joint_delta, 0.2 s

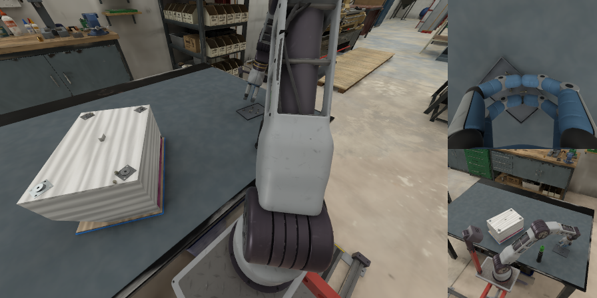R joints 47 37 84 13 61 0, 779 -424 48, 13 15 -98, 60 -80 -4, 0, tips 18 -7 130, 18 6 129, -18 9 130, -18 -9 130. Torso joints 217. Base. Camera 311 138 431, 53 -45 -72, -65 -76 0

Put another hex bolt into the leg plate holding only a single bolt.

R487474516561551447500t500500499i500499499m500496498r500504498 B500500500
